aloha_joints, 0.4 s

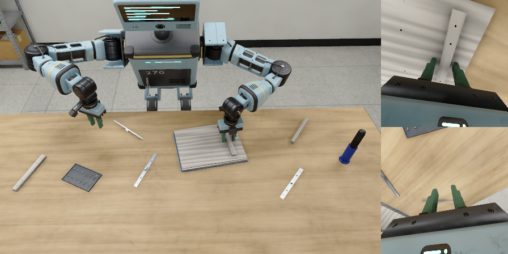R joints 146 66 -111 124 -81 86 82, 419 -306 914, 0 0 -100, -43 -90 0, 32. L joints 101 66 -83 123 76 -85 -113, 422 304 789, 1 0 -100, -16 99 0, 41. Torso joints 351. Base. Camera 1350 79 1871, -68 3 -73, 4 100 0
[1.766, 1.150, -1.449, 2.145, 1.334, -1.480, -1.980, 0.37, 2.542, 1.148, -1.939, 2.169, -1.410, 1.499, 1.429, 0.29, 0.351, 0.000, 0.000, 0.000]

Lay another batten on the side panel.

[1.823, 1.166, -1.397, 2.174, 1.413, -1.555, -1.978, 0.37, 2.542, 1.148, -1.939, 2.168, -1.409, 1.499, 1.429, 0.29, 0.351, 0.000, 0.000, 0.000]
